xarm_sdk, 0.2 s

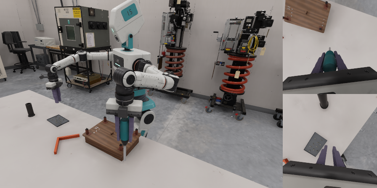R 591 -174 126, -1 0 -100, -61 -79 1, 23. L 377 633 269, 0 0 -100, -82 57 0, 37. Base. Camera 582 1095 687, -47 -79 -40, -87 50 4
right.set_servo_cartesian([591.4, -174.1, 126.0, 179.4, 0.6, -37.5])
right.set_gripper_position(152)
left.set_servo_cartesian([376.6, 632.9, 269.3, -179.7, -0.1, -124.9])
left.set_gripper_position(246)
base.move(0.0, 0.0, 0.0)

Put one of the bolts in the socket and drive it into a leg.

right.set_servo_cartesian([590.6, -178.1, 126.6, 179.6, 0.5, -37.5])
left.set_servo_cartesian([380.9, 629.8, 271.4, -180.0, -0.1, -125.0])
left.set_gripper_position(0)
base.move(0.0, 0.0, 6.8)
